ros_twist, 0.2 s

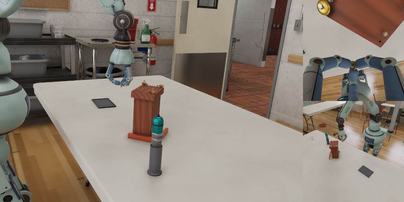R 435 -187 204, 2 6 -100, -77 -63 -5, 9, tips 0 -13 132, 11 6 131, -11 6 131. Base. Camera -50 -1214 494, 50 81 -29, 86 -51 6

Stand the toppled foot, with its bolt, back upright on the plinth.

twist: {linear: {x: 0.062, y: -0.146, z: 0.063}, angular: {x: -0.01, y: -0.11, z: -0.58}}
gripper: {position: 0.000}
thumb: {thumb_x: 0.000, thumb_y: 0.000, thumb_z: 0.000}
index: {index_x: 0.000, index_y: 0.000, index_z: 0.000}
middle: {middle_x: 0.000, middle_y: 0.000, middle_z: 0.000}
cmd_vel: {linear: {x: 0.000, y: 0.000}, angular: {z: 0.00}}
